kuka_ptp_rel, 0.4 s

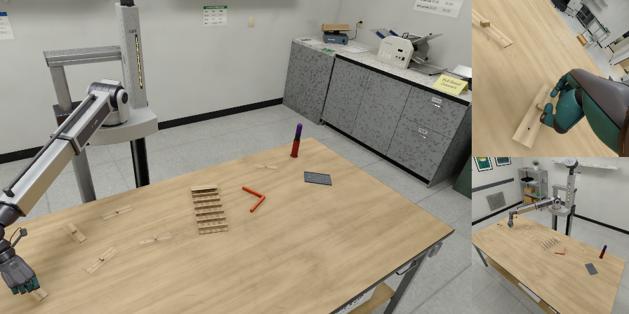R joints 44 76 297 36 -67 -81, 680 -467 788, -3 -2 -100, 90 43 -3, 2, tips 18 32 104, 18 63 105, 6 36 87, -9 31 79, -18 33 70. Torso joints 675. Base. Camera 1597 -279 1815, -69 47 -55, 53 85 6

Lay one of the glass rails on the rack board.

PTP_REL {A1 0.66, A2 -1.57, A3 0.1, A4 0.46, A5 0.90, A6 -1.57}
GRIP(2.4)
